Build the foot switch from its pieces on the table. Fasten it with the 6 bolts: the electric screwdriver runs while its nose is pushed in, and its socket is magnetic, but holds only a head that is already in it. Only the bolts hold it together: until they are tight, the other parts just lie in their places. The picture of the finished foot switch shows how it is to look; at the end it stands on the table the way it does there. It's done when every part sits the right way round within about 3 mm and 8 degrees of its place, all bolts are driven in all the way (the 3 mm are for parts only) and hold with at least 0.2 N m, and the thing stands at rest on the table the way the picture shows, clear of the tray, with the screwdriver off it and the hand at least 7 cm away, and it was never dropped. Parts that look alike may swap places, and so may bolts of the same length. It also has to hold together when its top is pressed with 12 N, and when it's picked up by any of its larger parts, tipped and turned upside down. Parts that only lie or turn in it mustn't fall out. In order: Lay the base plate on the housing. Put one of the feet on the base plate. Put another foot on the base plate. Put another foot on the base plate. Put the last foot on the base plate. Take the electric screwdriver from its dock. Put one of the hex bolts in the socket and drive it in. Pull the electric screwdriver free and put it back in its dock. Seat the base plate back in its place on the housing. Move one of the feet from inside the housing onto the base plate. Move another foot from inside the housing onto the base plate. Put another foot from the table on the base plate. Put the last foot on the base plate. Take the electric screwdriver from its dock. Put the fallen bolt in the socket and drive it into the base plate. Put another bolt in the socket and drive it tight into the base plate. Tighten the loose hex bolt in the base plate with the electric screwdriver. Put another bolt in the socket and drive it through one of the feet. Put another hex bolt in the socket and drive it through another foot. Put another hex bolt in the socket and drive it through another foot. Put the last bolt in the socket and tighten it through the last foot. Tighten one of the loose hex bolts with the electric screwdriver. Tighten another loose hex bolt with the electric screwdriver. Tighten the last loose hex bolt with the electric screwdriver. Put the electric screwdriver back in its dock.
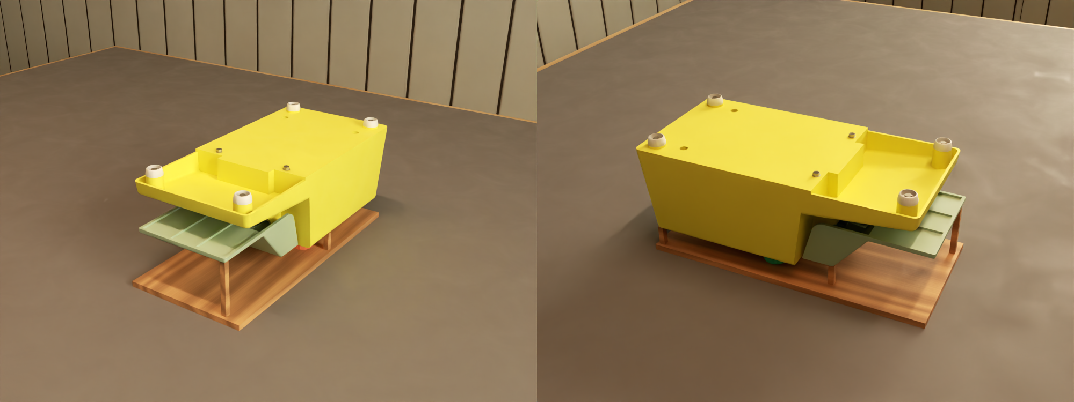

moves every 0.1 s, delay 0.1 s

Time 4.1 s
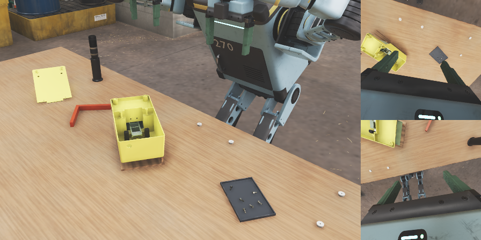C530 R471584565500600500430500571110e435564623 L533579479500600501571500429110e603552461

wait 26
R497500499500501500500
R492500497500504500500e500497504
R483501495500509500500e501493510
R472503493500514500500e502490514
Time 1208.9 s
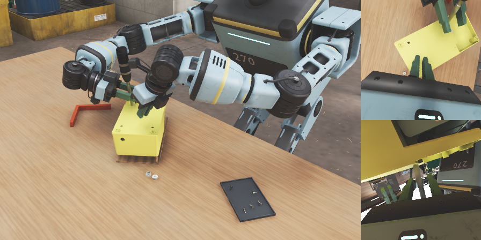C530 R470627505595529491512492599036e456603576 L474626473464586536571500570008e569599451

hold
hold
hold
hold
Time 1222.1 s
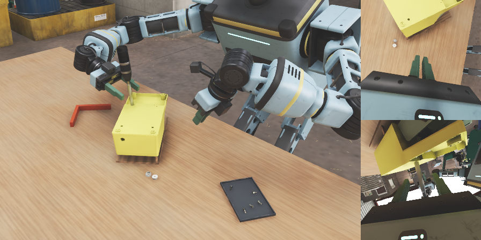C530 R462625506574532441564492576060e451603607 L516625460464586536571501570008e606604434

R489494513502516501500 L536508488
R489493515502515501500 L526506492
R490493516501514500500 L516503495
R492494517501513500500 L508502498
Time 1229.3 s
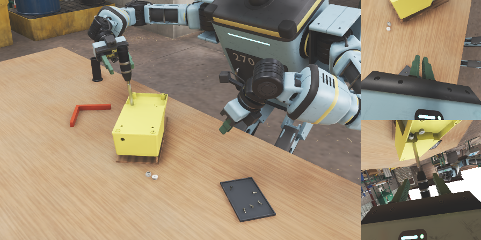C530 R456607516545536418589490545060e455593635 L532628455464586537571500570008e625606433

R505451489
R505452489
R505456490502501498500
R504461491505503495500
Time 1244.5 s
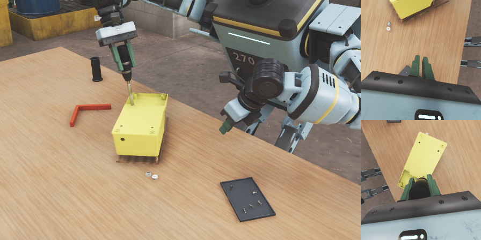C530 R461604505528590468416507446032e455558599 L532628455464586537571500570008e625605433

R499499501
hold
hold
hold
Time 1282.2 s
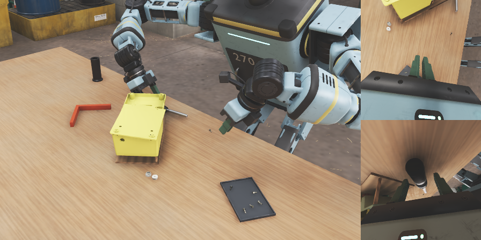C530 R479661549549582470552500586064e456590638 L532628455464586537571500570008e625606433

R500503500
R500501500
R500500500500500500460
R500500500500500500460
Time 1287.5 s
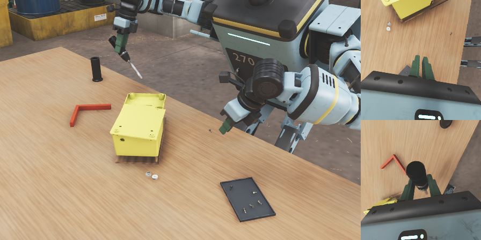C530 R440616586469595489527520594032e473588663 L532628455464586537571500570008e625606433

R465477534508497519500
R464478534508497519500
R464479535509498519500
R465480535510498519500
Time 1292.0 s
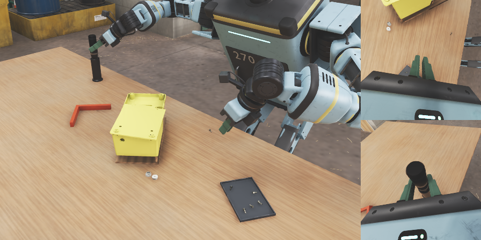C530 R406628621419557510512500599032e494595678 L532628455464586537571500570008e625604433

R500504500
R500505499
R500499500
hold
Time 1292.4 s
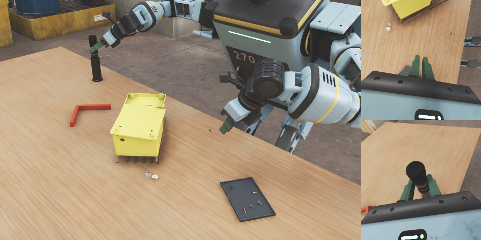C530 R406628621418556511513500599032e494594678 L532628455464586537571500570008e625604433

hold
hold
hold
hold
R500500499500500500530
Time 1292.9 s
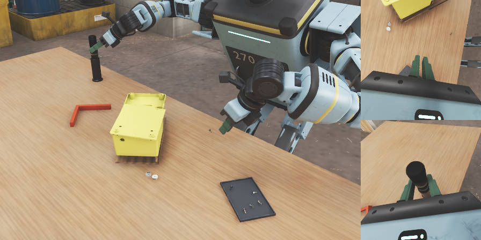C530 R406628621419557510512500599032e494594678 L532628455464586537571500570008e625605433

hold
hold
hold
hold
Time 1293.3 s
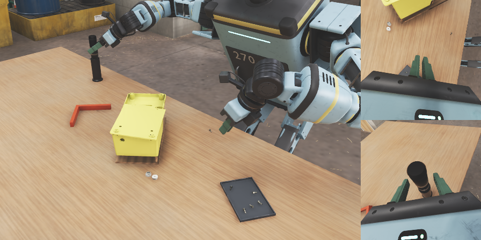C530 R406628620419557510512500599062e494594678 L532628455464586537571500570008e625604433

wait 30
R501499500
R504498500
R508496499
R513493498
R517490495501498499500
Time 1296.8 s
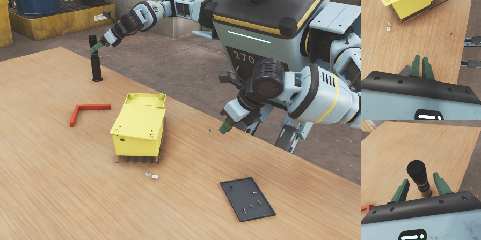C530 R408627620419557510512500599062e495594679 L532628455464586537571500570008e625604433

R521486491503496496500
R523483484507494493500e493498497
R523482476510491489500
R523482469513487485500
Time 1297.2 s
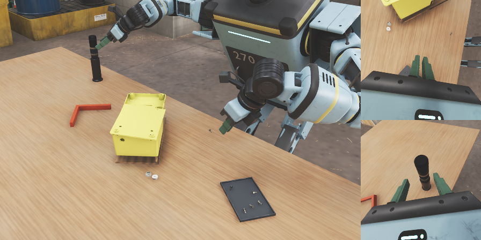C530 R417621616421561509507494600062e496594679 L532628455464586537571500570008e625605433

R523482463514484483500
R523484458514482482500
R522486456514481482500
R522488455513480482500
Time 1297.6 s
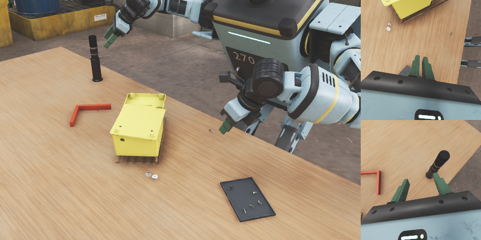C530 R426614601436576507481476595062e481589670 L532628455464586537571500570008e625605433

R522490454511479482500
R521492454510478482500e469481459
R521494454508478482500
R521495453507477483500
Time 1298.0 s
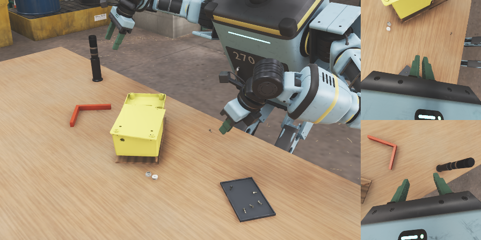C530 R436609582457590504446470579062e465582653 L532628455464586537571500570008e625604433

R521498453505476483500e480485458
R521497453504477483504 Le499502499
R520498453502478484500e486489458
R519499453501480486503 Le499504499
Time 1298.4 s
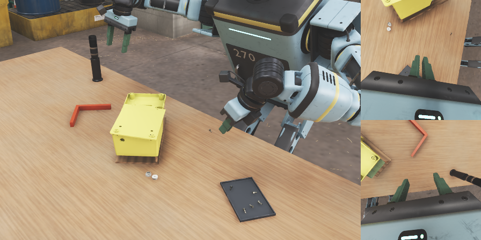C530 R444608561480598501417483552066e456576634 L531628455464586536571500570008e625603434

R518497453500483489500e492489458
R518503455500488492500
R516500454499493496500
R515503454500496498500
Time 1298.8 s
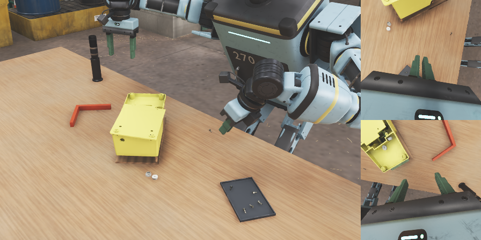C530 R452607541498600500404498529069e452572615 L532628455464586537571500570008e625605433

R515504453
R514505453e504495456
R514506454
R514507454499500500500
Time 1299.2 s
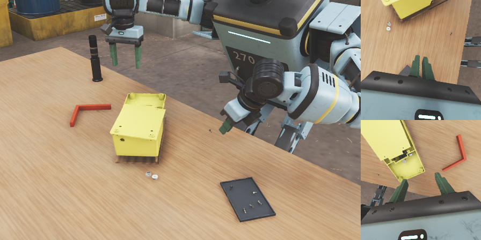C530 R458609520500600500403500526069e452570595 L532628455464586537571500570008e625605433

R514510454
R515512455
R515514456
R514514459e517502462
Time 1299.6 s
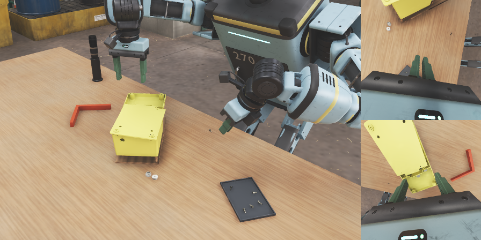C530 R465613500500600500403500525069e456571576 L532628455464586537571500570008e625605433

R512514465
R509511474
R506509483
R503506491
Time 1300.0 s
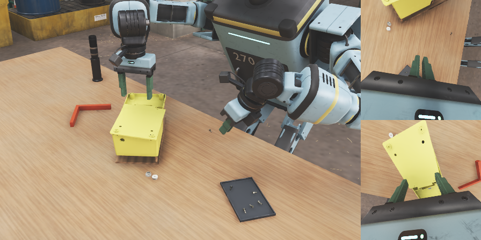C530 R470619485500600500403500526069e463573562 L532628455464586537571500570008e625605433

R501503496
hold
hold
hold
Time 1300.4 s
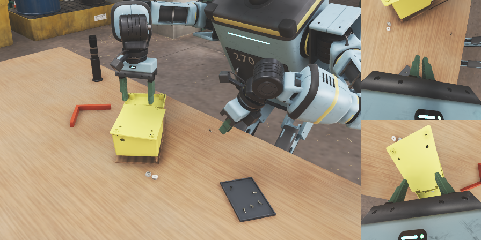C530 R471620483500600499403500525069e464574559 L532628455464586537571500570008e625605433

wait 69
R500500503
R501501507500499501505
R502502514500497502500
R503503522501496502503
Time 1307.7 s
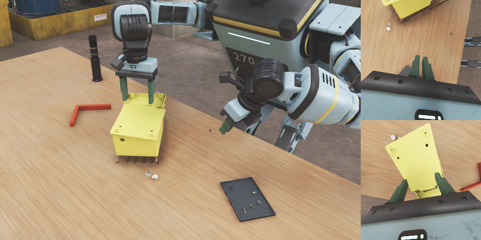C530 R471621484499600499403499525070e463574561 L532628455464586537571500570008e625605433

R504504528501495502500
R505505531501495503500
R506506531501495503500
R506507529501495503500
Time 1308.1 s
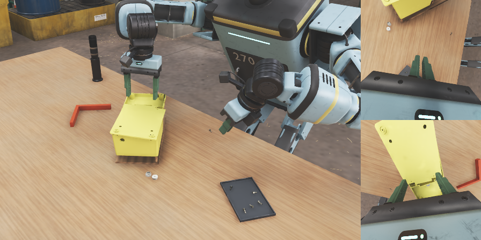C530 R473622495495600500402495518073e458574570 L532628455464586537571500570008e625605433

R504508523501496502500
R503508516501497501506
R501507509
R500506503500499500497
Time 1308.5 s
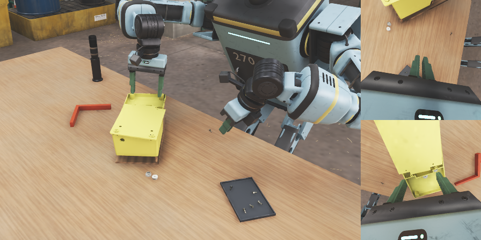C530 R475626505491600501401491512079e455575578 L532628455464586537571500570008e625605433

hold
R500501500
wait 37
R500500500500500500503
R500502500
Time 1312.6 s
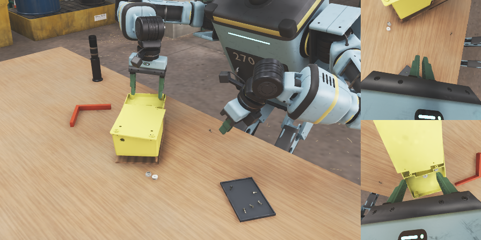C530 R475627506491600500401491511076e454576579 L532628455464586537571500570008e625605433

R500505499
R499509498500500501495
R498513497
R498514497
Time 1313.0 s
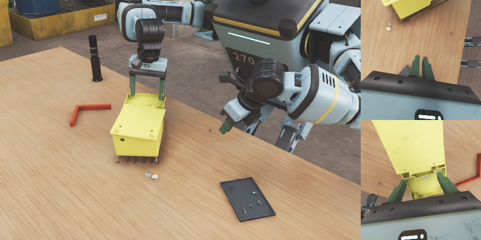C530 R475629506491600500401491511077e454577578 L532628455464586537571500570008e625605433

R499512497
R499509498
R499507499
R499505500
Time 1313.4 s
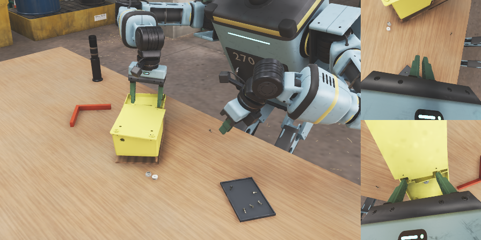C530 R474634505491600501401491511074e454579577 L532628455464586537571500570008e625605433

hold
R500501500
R500501500500500500460
R500500500500500500460
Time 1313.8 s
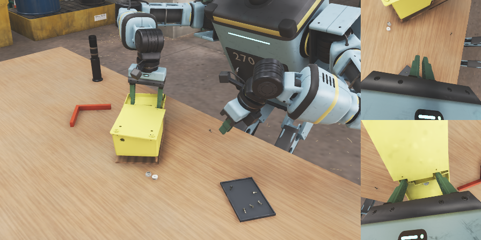C530 R474636504491600500401491511074e454580577 L532628455464586537571500570008e625605433

R500500500500500500460
R500500500500500500490
R500500500500500500490
R500500500500500500490
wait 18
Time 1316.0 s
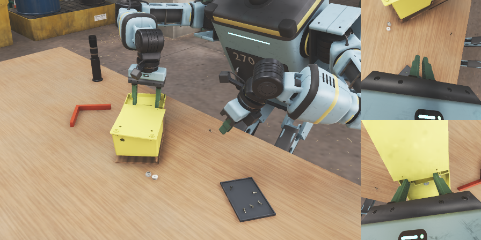C530 R474636504491600500401491511061e454580577 L532628455464586537571500570008e625605433

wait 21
R500499500
R500497500
R500495500
R500494500e500493501
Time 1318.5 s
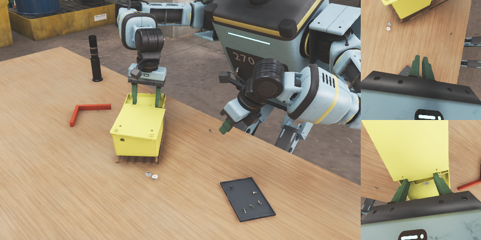C530 R474635505491600501401491511061e454580577 L532628455464586537571500570008e625605433

R500493501500499499500 Le500500500
R500492502500498497500
R499491501499498497500
R499497504499498497500
